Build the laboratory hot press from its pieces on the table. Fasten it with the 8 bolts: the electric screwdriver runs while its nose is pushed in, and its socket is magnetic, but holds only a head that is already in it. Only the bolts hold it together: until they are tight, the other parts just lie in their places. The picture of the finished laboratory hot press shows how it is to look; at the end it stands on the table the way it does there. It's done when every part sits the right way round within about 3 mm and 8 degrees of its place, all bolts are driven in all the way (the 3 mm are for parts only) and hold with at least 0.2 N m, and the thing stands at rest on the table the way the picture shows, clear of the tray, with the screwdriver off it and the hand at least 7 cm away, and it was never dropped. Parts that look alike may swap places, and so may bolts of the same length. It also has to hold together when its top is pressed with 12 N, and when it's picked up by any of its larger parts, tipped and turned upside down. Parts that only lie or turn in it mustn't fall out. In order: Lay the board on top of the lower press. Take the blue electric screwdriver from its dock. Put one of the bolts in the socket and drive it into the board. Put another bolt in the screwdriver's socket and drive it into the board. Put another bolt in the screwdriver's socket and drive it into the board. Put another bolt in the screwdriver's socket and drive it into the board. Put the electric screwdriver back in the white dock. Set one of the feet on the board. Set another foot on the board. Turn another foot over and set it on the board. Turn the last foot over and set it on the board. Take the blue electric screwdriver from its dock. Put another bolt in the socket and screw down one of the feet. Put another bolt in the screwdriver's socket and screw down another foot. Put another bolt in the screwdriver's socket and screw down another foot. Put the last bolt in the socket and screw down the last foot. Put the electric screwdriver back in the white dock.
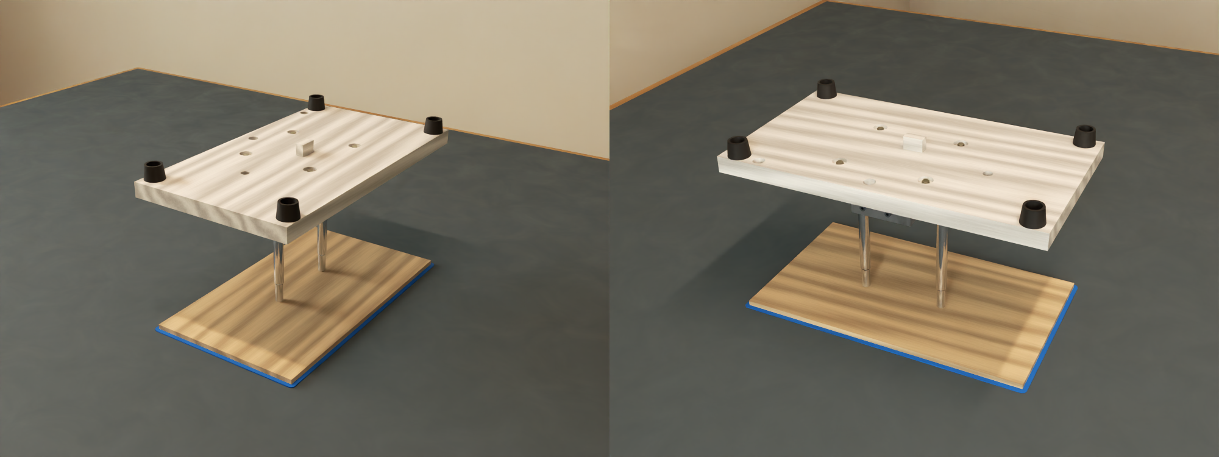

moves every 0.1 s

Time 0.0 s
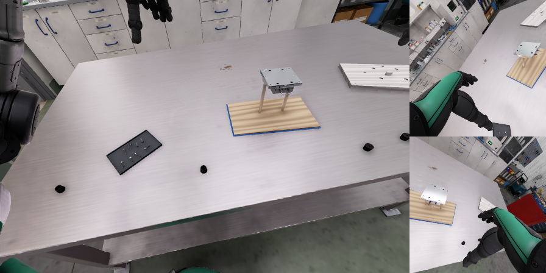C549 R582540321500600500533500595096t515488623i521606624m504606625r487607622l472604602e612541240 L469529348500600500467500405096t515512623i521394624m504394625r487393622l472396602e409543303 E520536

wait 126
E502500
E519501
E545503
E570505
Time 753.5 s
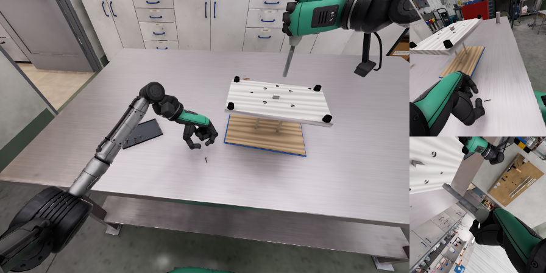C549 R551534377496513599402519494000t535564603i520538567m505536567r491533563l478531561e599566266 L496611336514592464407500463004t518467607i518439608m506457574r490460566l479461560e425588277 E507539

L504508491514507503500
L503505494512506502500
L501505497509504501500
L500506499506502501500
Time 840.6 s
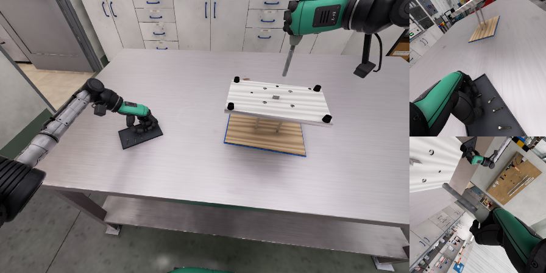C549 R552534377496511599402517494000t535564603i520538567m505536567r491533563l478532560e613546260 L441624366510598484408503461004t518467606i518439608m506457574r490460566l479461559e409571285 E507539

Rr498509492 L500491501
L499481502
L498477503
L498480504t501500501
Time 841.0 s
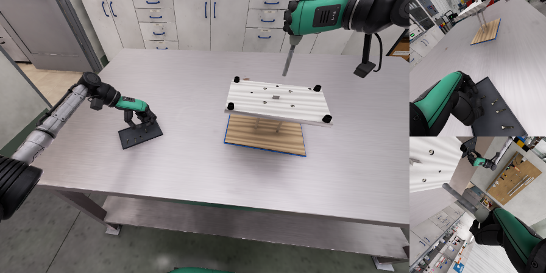C549 R552534377496511599402517494000t535564603i520538567m505536567r490533563l478532560e613546260 L441618367510598484408503461004t517467606i518439608m506457574r490460566l479461559e408569285 E507539

Rl500509490 L499489504
L499498503
L499502502
Rr499509492
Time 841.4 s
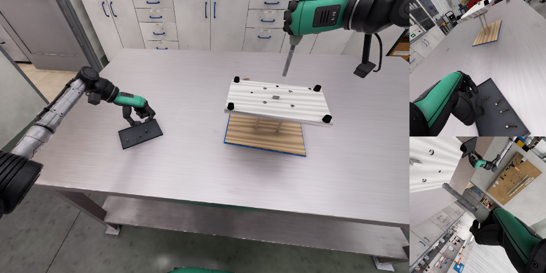C549 R552534377496511599402517494000t535564603i520538567m505536567r490533563l478532560e613546260 L440615368510598484408503461004t518467607i518439608m506457574r490460566l479461559e408568287 E507539

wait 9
Rl499508489
hold
hold
hold
hold
hold
Rl500509489
hold
hold
hold
hold
hold
Rr500509492l500509489
hold
hold
Rm500508493r499509492
hold
hold
hold
hold
hold
Rr498509492
hold
hold
hold
hold
Rl501509489
hold
Ri500508489r499509492
hold
hold
hold
Rl500508489
hold
hold
L500503499
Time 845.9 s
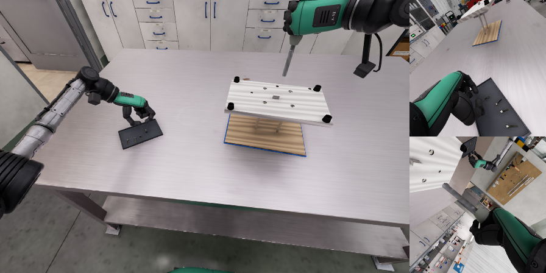C549 R552534377496511599402517494000t535564603i520538567m506536567r491533563l478532559e613546260 L440615368510598484408503461004t518467607i518439608m506457574r490460566l479461559e409568287 E507539

L500509497501499501500
L501513497
Ri501508490 L500512497
L500510498
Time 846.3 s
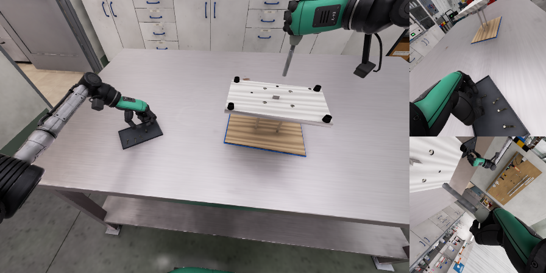C549 R552534377496511599402517494000t535564603i520538567m506536567r491533563l478532559e613546260 L440620367510598485408503460004t518467607i518439608m506457574r490460566l479461559e408570286 E507539

L500507499500499500500
L500506500
L500505500
L500503499
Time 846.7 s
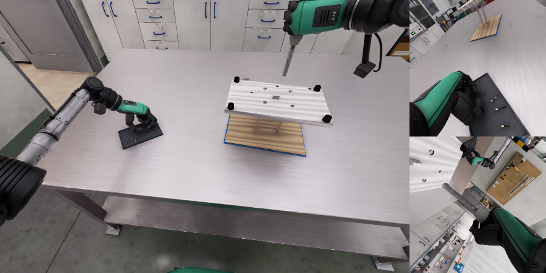C549 R552534377496511599402517494000t535564603i520538567m506536567r491533563l478532559e613546260 L440623367510598485409503460004t518467607i518439608m506457574r490460566l479461559e409570286 E507539

hold
hold
Rl500509490 L500500500
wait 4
Lt499500500
hold
hold
Rl499508490 L500501500
hold
hold
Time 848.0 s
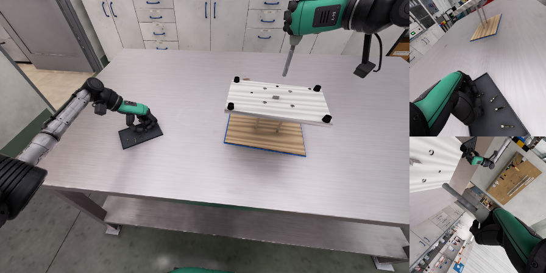C549 R552534377496511599402517494000t535564603i520538567m506536567r491533563l478532560e613546260 L440623368510598485409503460003t517466606i518439608m506457574r490460566l479461559e409570286 E507539

L500501499
L500502499i500501500
Rm499508493r500509492 Lt501498499i501503499m500500499r500500499l500500499
Rl500509489 L500501500t501496498i501504498m500500497r500500497l500500497
Lt501495498i501505498m500500497l501500497
Rr499509492 Lm500500497r500500497
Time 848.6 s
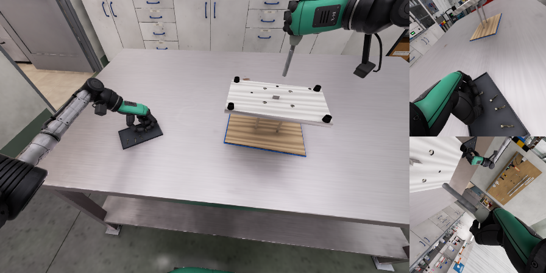C549 R552534377496511599402517494000t535564603i520538567m505536567r491533563l478532560e613546260 L440624367510598485409503460000t518463604i519443606m506457571r490460563l479461557e409571286 E507539

Rm500508493 Lt500497500m500500497r500500497l501499498
L500500499i500502500m500500497l500500498
L500501499t500498500m500500497r500500497l500500498
Rl500509489 Lm500500497l500500498
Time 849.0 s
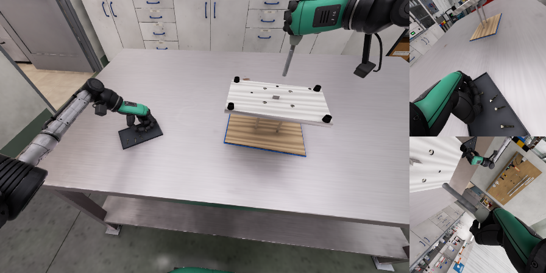C549 R552534377496511599402517494000t535564603i520538567m505536567r491533563l478532560e613546260 L440624367510598485409503460000t518460604i519446606m507457567r490460560l479460554e409571285 E507539

L500502500t500498500i500502500m500500497r500499497l500499498
Ri500509490 Ll500499498
Rr498509492 Li500503499m500499498r500499498
Lt500497499r500499498l500499499
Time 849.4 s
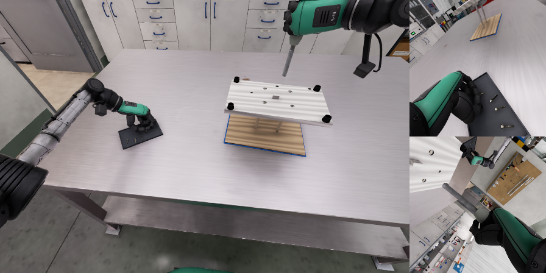C549 R552534377496511599402517494000t535564603i520538567m505536567r490533563l478532560e613546260 L440624368510598485409503460000t518460604i519446606m507456564r490459557l478459552e409571286 E507539

L500501500m500499499l500499499
Rl501508490 Lm500499499r500499499
Ri501509490 Lr499498499
hold
Rr499509492l499510489
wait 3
Le514513499
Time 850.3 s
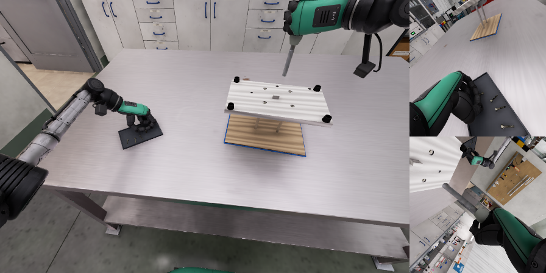C549 R552534377496511599402517494000t535564603i520538567m505536567r491533563l478532560e613546260 L440624368509598485408503460000t518460604i519446606m507455563r489457556l478458551e409571286 E507539

Rm500508493
L500502499i501503499
hold
L499500499
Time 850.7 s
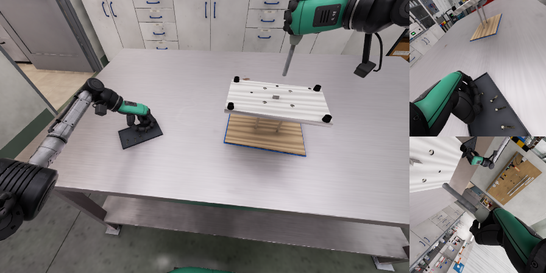C549 R552533377496511599402517494000t535564603i520538567m505536567r491533563l478532560e613546260 L440624368510598485409503460000t518460604i520446606m507455563r489457556l478458551e413574286 E507539

L499498499
L499496499t500497499i500504498
L500494499i500503498
L500495499t500496499i500504498
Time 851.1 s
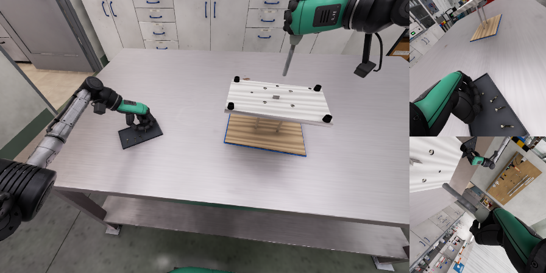C549 R552534377496511599402517494000t535564603i520538567m505536567r491533563l478532560e613546260 L440622367510598485409503460000t518460605i519447607m507455563r489457556l478458551e412574285 E507539

L500497500
hold
Ri501508490
hold
Rr500509492
hold
hold
Rr499509492
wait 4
Rl500510488
hold
Rr498509492
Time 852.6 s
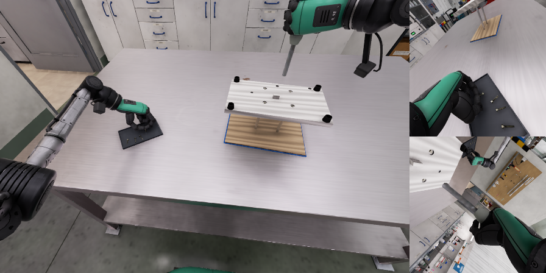C549 R552534377496511599402517494000t535564603i520538567m506536567r491533563l478532559e613546260 L440622367510598485409503460000t517459605i519446607m507455563r489457556l478458551e412573285 E507539

R499499498499501500500 L500498499499500500500t501497498
R494499495501506501500 L502494499495498499500
R488498491503510501500 L505490499491496497500
R485497486505512502500l499510489 L511487497488496496500
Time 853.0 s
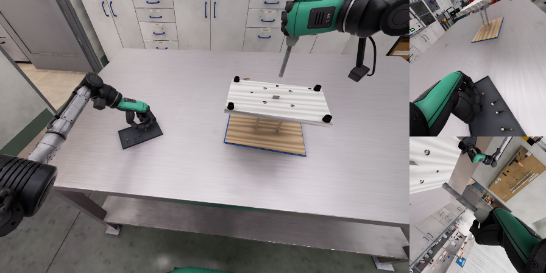C549 R550533375504509600401517502000t535564603i520538567m506536567r490533563l478532559e614544259 L441620367512597478410502457000t518459605i519447607m507455563r489457556l478458551e414572287 E507539

R485497483507512503500 L517486495487495496500
R485497481509513504500 L523487493486494495500
R485497480510514505500r499509492 L526487492485494494500
R483497479511515506500 L526487492484494493500
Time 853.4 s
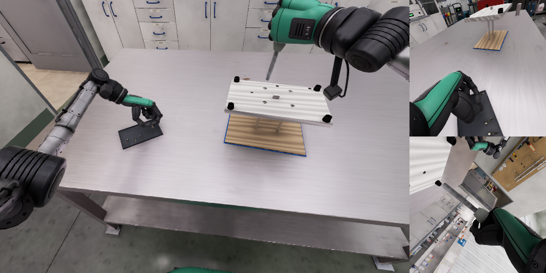C549 R544532368519499598403511519000t535564603i520538567m506536567r490533563l478532559e612554258 L449615364520591463413499451000t518459605i519447607m507455563r489457556l478458551e418570290 E507539

R481498478511515507500 L524488492484494493500
R480500479510515508500 L523490492484494492500
R481501479508516508500 L522490492485494492500
R480502481505516509500 L523490492485494492500
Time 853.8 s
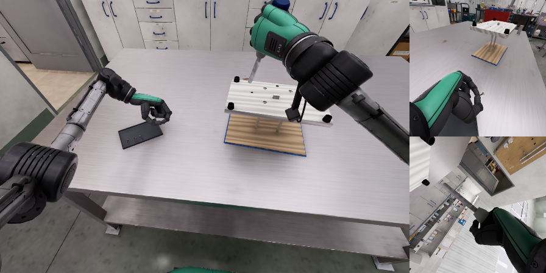C549 R537532358542488590409495542000t535564603i520538567m506536567r491533563l478532559e600572261 L461609360535575444418495443000t518459605i519447607m507455563r489457556l478458551e422570292 E507539

R479503484502516510500 L522490491485494491500
R478505488498516510500 L522490491485494491500
R479507491495516509500 L522490492485494491500
R480509494492515508500 L523490492486494490500
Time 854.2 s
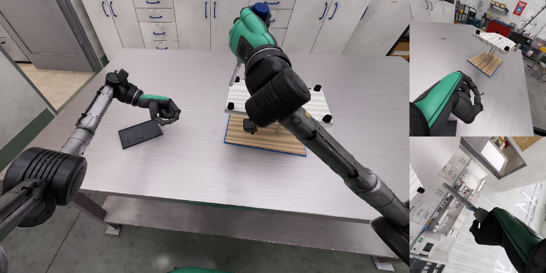C549 R529534353563496578423483561000t535564603i520538567m506537567r490533563l478532559e581581267 L472604356549556433422492437000t518460605i519447607m507455563r489457556l478458551e426573291 E507539

R483512497490514508500 L523491491486493489500
R485514500488514507500e462497517 L523491490486493489500
R487515501487513506500r500509492 L523491490487494489500
R488517500487513505500 L523491491487494489500
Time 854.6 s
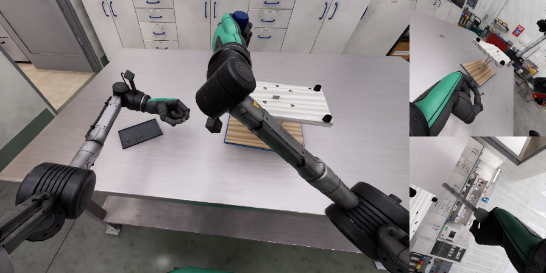C549 R523541352577514563438488578000t535564603i520538567m506537567r491533563l478532559e565581274 L482599352562533429427491432000t518460605i519447607m507455563r489457556l478458551e429580287 E507539

R488521500487513505500 L523491491487494489500
R488523500487513505500 L520491492489495490500
R488524499488513504500e476492507 L516493492491496491500
R491521498491512503500e486488509 L512495494493496493500
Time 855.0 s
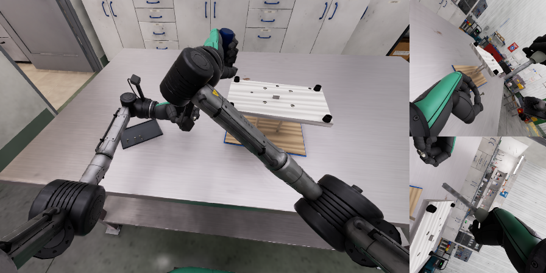C549 R519551351586529543455500589000t535564603i520538567m506537567r491533563l478532559e552579277 L491595348571512430431490428000t518460605i519447607m507455563r489457556l478458551e433587281 E507539

R495517497493511503500l500511489e492488509 L509496495495497495500
R496513497496508502500r499509493e495491506 L506497497497498497500
R497511498498505502500e499495503
R498510499
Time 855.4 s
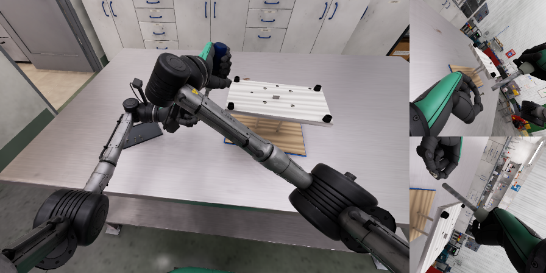C549 R517558350589533530467504594000t535564603i520538567m506537567r491533563l478532559e550575280 L493594347574505432433489426000t518460605i519447607m507455563r489457556l478458551e434589278 E507539

R498509500r498509492e504499502
R499506500 Le496499501
Rl499510490
hold
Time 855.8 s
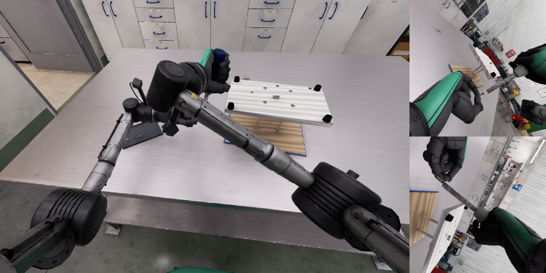C549 R517561350589533530467505594000t535564603i520538567m506537567r490533563l478532560e551574280 L493594347573505432433489427000t518460605i519447607m507455563r489457556l478458551e433589278 E507539

hold
hold
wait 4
Li501504497
Rr499509492
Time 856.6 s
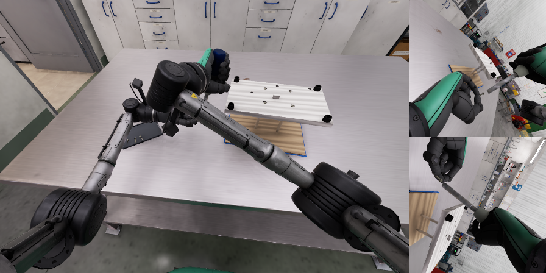C549 R517561350589534530467505594000t535564603i520538567m506537567r490533563l478532560e551574280 L493594347574505432433489427000t518460605i519447607m507455563r489457556l478458551e433589279 E507539

hold
hold
Rl499510489 Lt501496499
hold
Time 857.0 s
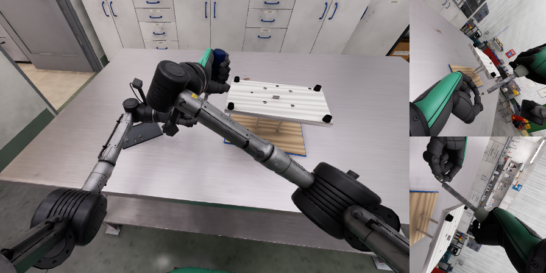C549 R517561350589534530467505594000t535564603i520538567m506537567r490533563l478532560e551574280 L493594347574505432433489427000t518459605i519447607m507455563r489457556l478458551e433589279 E507539

Rr500509492
hold
hold
Rl500510489
hold
hold
Rr499508492
hold
hold
hold
hold
hold
Ri500508490r498508492
Rl499510489
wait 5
Rm499508494r500509492
R499499500
R498501501
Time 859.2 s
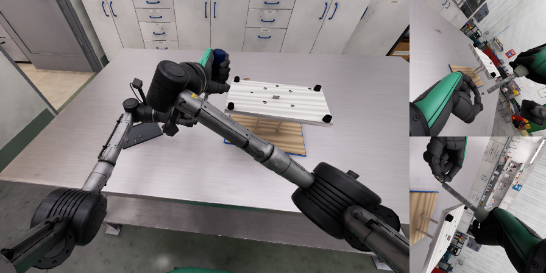C549 R517561350589534530467505594000t535564603i520538567m505537567r491533563l478532559e551574280 L493594347574505432433489427000t518459605i519447607m507455563r489457556l478458551e433589279 E507539

R498502501e502496503 Lt500497498
R498503501
R498502502m500508494e503494504
R498502501500500501500i501508490
